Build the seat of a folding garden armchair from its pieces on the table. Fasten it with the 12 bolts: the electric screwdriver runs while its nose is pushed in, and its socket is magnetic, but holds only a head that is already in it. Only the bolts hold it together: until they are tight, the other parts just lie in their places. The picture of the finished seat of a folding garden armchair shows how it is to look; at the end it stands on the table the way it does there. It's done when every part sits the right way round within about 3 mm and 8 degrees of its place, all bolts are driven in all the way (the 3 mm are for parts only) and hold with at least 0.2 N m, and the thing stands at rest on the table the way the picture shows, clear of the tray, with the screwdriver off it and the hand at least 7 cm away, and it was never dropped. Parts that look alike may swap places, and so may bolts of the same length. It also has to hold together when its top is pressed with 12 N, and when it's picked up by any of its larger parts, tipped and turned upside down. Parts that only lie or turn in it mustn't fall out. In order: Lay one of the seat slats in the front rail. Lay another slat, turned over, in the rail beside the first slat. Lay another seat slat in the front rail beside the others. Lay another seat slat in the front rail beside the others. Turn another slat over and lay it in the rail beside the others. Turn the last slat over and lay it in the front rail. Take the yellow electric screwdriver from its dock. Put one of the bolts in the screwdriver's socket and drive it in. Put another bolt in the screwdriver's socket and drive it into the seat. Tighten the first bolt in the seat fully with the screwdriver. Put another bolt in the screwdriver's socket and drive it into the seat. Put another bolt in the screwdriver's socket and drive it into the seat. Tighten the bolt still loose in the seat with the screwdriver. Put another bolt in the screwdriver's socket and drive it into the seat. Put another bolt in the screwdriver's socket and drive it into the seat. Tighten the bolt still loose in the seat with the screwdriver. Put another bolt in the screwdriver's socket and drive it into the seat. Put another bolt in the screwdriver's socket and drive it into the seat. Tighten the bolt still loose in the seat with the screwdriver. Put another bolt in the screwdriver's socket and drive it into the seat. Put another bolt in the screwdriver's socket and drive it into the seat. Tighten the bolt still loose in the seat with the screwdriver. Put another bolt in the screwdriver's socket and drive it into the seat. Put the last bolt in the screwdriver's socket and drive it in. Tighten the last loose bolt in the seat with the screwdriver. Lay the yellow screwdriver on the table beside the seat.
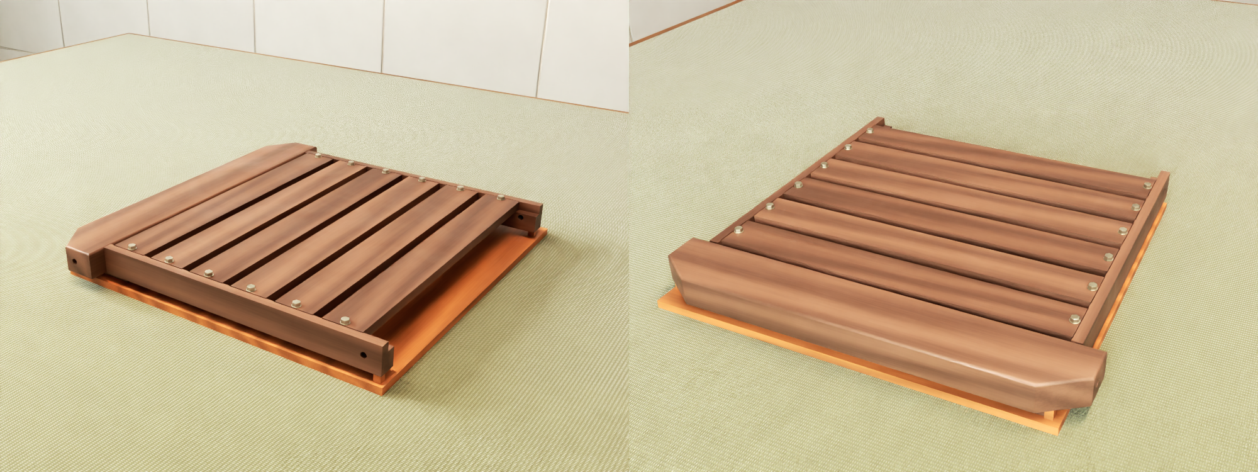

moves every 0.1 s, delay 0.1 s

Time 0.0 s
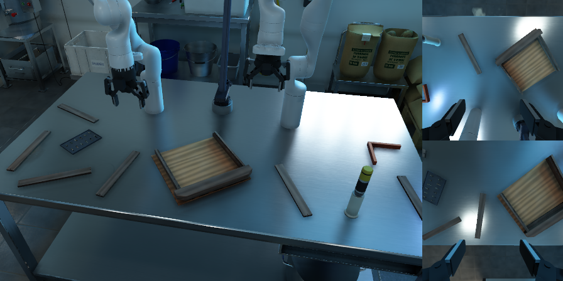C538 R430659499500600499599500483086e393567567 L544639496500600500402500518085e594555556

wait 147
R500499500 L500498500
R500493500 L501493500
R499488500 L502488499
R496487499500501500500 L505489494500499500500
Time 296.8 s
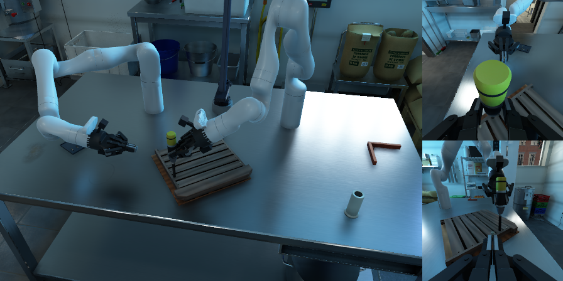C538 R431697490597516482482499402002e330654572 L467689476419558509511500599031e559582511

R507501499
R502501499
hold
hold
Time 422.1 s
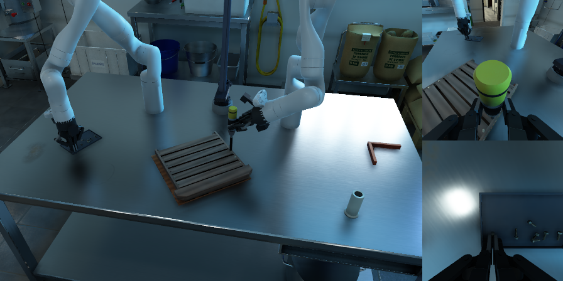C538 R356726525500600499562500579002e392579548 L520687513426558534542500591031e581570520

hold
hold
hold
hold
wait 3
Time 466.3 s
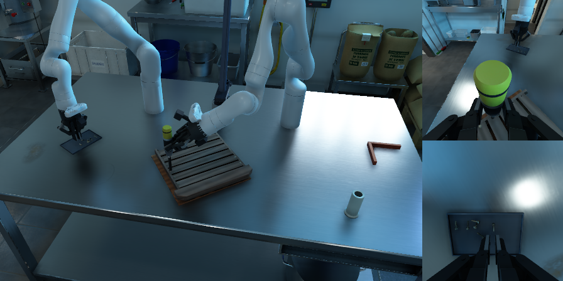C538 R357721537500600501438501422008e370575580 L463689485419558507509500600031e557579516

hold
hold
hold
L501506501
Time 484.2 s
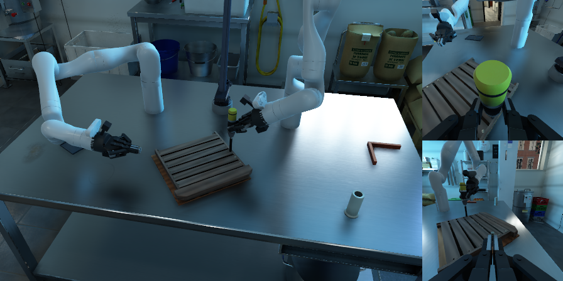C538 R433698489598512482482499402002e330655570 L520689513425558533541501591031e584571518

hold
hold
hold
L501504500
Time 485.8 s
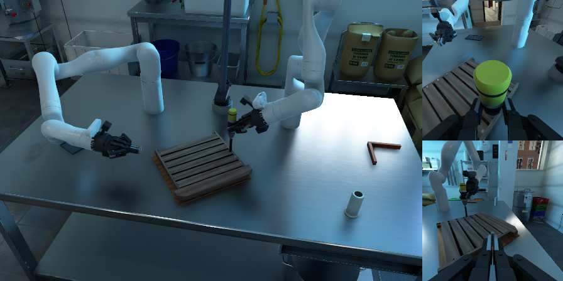C538 R433698489598512482482499402002e330655570 L520690513425558533541501591031e584571517

hold
L500501501
L500499501
L500499501
hold
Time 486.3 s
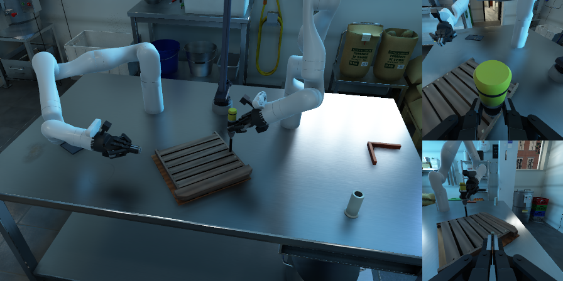C538 R433698489598512482482499402002e330655570 L520689513426558533541501591031e584571518

hold
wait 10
L500501501
L500500502
L500499502
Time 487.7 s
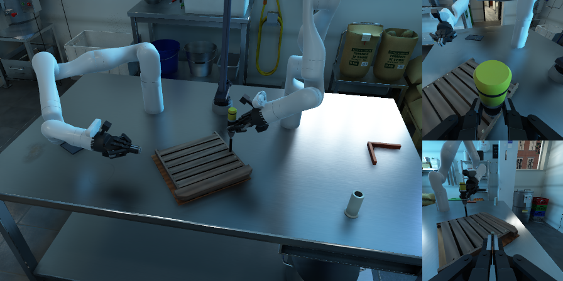C538 R433698489598512482482499402002e330655570 L520689514426558533541501591031e584570519

hold
L501498501
hold
L500498500
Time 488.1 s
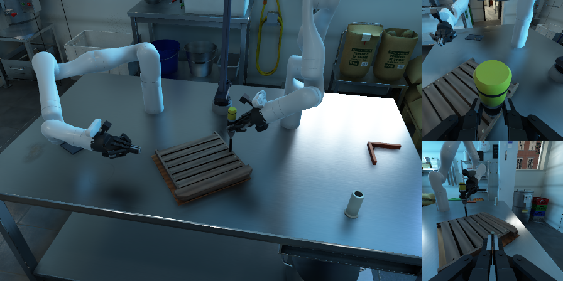C538 R433698489598512482482499402002e330655570 L520689514426558533541501591031e584570519

hold
hold
L500497501
L501497501
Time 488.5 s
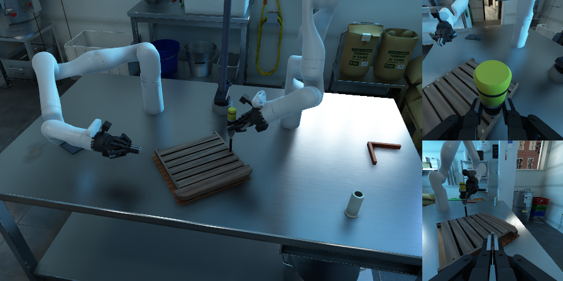C538 R433698489598512482482499402002e330655570 L520689514426559533541501591031e584570519

L501497501
L501498499
hold
hold
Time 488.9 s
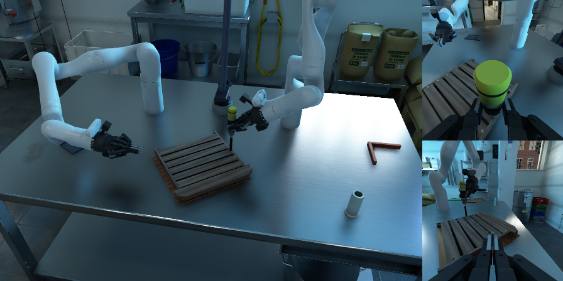C538 R433698489598512482482499402002e330655570 L520688514426559534541500591031e584570520

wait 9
L500498500
L500497500
L500495500
L500494500
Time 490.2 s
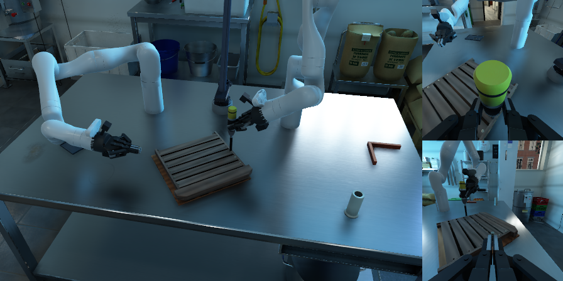C538 R433698489598512482482499402002e330655570 L520687514426559533541500591031e584569521

L500490500
L500486500
L495479499500499500500
L487472497500498500500
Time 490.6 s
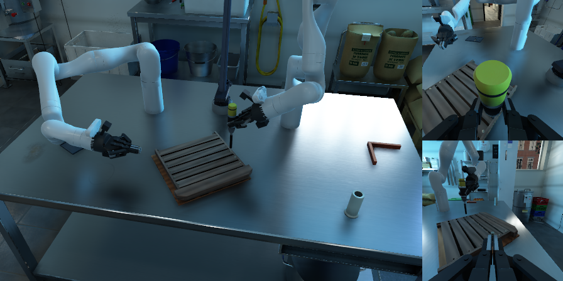C538 R433698489598512482482499402002e330655570 L520683514426559533541500591031e584566526

L475471493500497500500
L463474488500497500500
L455479486500496500500
L453481486500495501500
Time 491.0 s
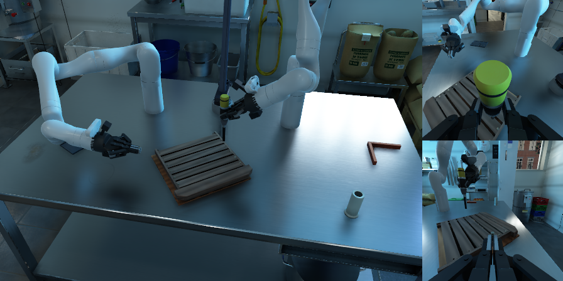C538 R433698489598512482482499402002e330655570 L508672510425559530537500593031e580563533

L453484487500494501500
L451485486500493501500
L450485486499493500500
L451485485499494500500
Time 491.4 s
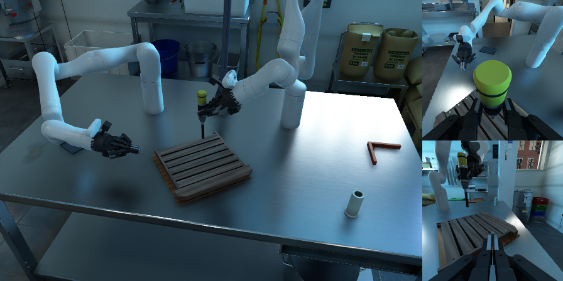C538 R433698489598512482482499402002e330655570 L487665504423559524530499596031e574563535

L451485485499494500500
L451487484500493501500
L450487484500493501500
L451487484500494500500e475507500
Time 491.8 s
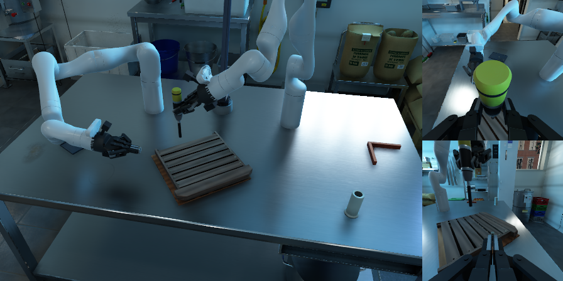C538 R433698489598512482482499402002e330655570 L467659498421559518521499598031e566565534

L452487484499494500500
L452489484499494500500
L456492485499495501500
L462496487499496501500
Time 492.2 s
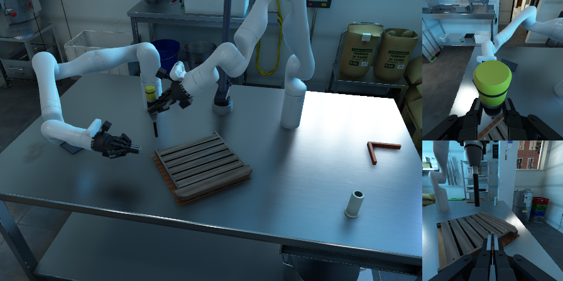C538 R433698489598512482482499402002e330655570 L446654492420559512514499599031e555569533

L473503490
L484510494500498500500
L494513496
L499509498
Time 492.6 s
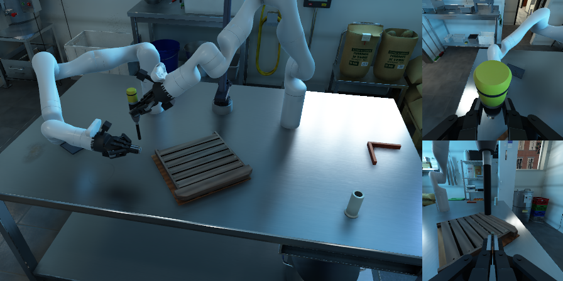C538 R433698489598512482482499402002e330655570 L436656489420559509510500599031e549573531

L501504500
L501501499
hold
hold
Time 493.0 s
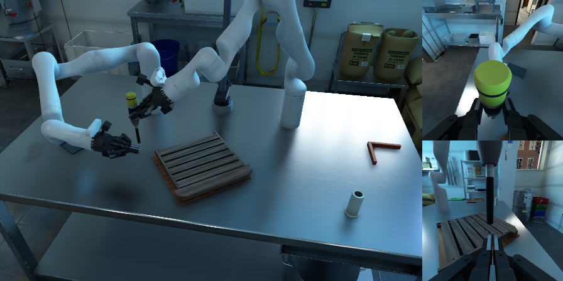C538 R433698489598512482482499402002e330655570 L436659489420559508510500599031e549573531

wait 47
L501502499
L501505498
L501507498
L500507499
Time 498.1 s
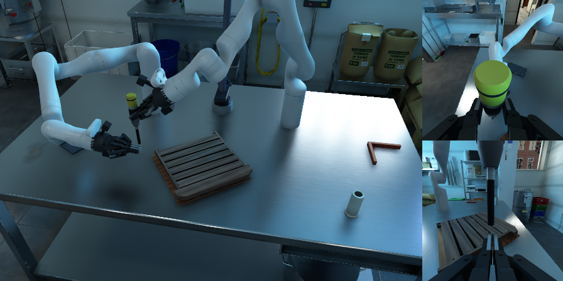C538 R433698489598512482482499402002e330655570 L436660488420559508510500599031e549574530

L500506499
L500505499
L500503500
L500501501
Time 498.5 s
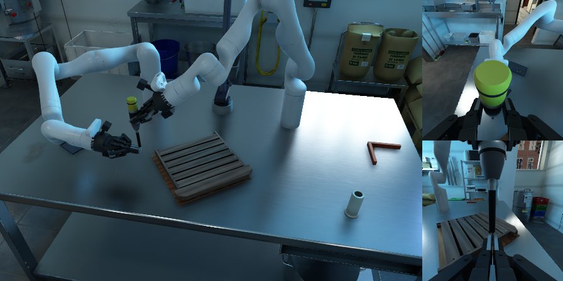C538 R433698489598512482482499402002e330655570 L436663488420559508510500599031e548575528

L501502501
L501502500
L500502500
L499502500
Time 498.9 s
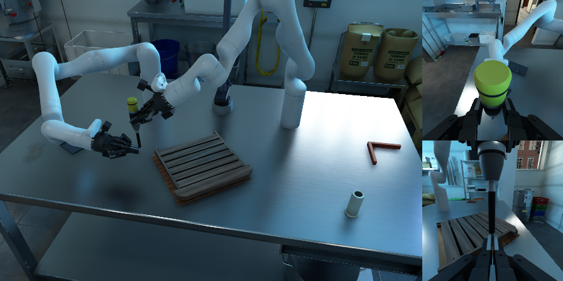C538 R433698489598513482482499402002e330655570 L436663488420559508510500599031e548575528

L498502501
L498502501
hold
hold
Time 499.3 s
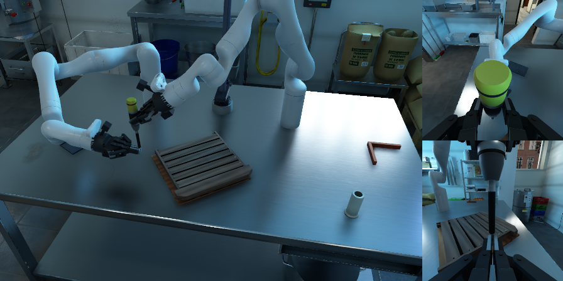C538 R433698489598513482482499402002e330655570 L436663488420559508510500599031e548575528

hold
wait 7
L499499500
L499497499
L500498499
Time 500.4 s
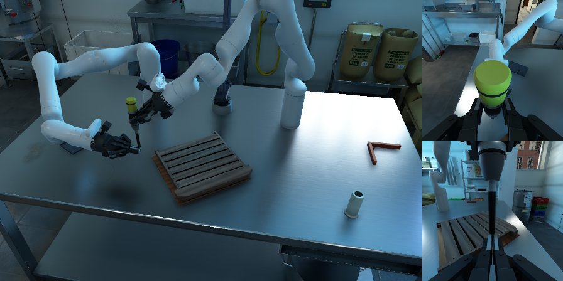C538 R433697489598512482482499402002e330655570 L436663488420559508510500599031e548575529

L501498500
hold
L501499500
L501500500
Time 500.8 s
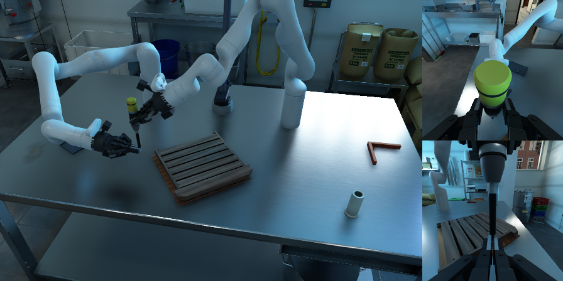C538 R433697489598512482482499402002e330655570 L436663488420559508510500599031e548575528

L501502500
hold
L500502501
L499501501
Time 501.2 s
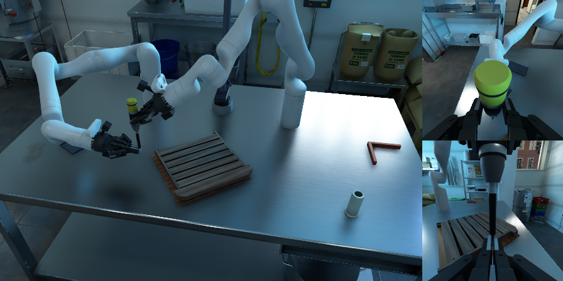C538 R433698489598513482482499402002e330655570 L436663488419559508510500599031e548575528

L498501501
L498500501
hold
hold
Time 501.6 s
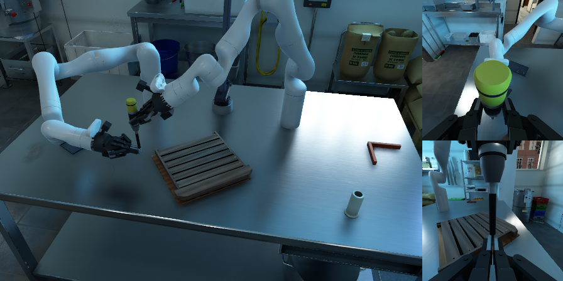C538 R433698489598513482482499402002e330655570 L435664488420559508510500599031e548575528

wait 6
L500501501
L500504501
L500507501
L501509500
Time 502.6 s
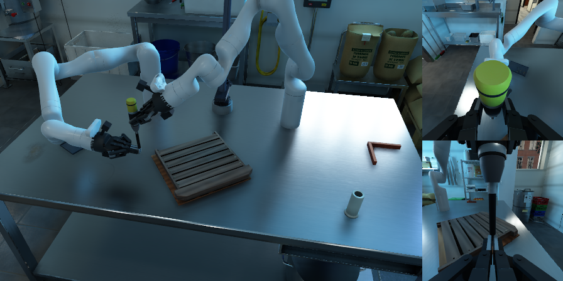C538 R433698489598513482482499402002e330655570 L436664488420559508510501599031e548575528

L501509500
L501509500
hold
hold
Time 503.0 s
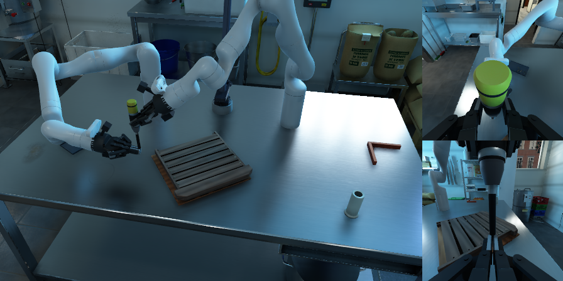C538 R433698489597513482482499402002e330655570 L436665488419559508510500599031e548576527

R500497500
L500503501
L500500500
L500500499
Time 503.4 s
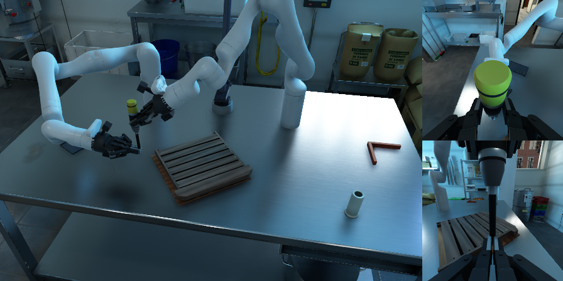C538 R434698489597513482482499402002e330655571 L435664488420559508510500599031e548575528

L501501499
hold
hold
hold
